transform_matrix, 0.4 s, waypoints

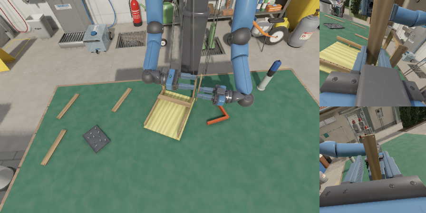R 480 58 253, 0 100 0, 98 0 -18, 46. L 464 101 170, -1 -100 0, -99 1 17, 29. Base. Camera 1017 67 802, -55 -19 -81, -24 97 -6
right matrix: 0.176 0.984 -0.003 0.480 -0.004 0.004 1.000 0.058 0.984 -0.176 0.005 0.253; gripper: 0.046
left matrix: 0.170 -0.985 -0.012 0.464 0.001 0.012 -1.000 0.101 0.985 0.170 0.003 0.170; gripper: 0.029
base: 0.000 0.000 0.000

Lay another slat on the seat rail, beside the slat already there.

right matrix: 0.176 0.984 0.006 0.478 0.003 -0.006 1.000 0.082 0.984 -0.176 -0.004 0.252
left matrix: 0.170 -0.985 -0.012 0.463 0.001 0.012 -1.000 0.101 0.985 0.170 0.003 0.171; gripper: 0.000
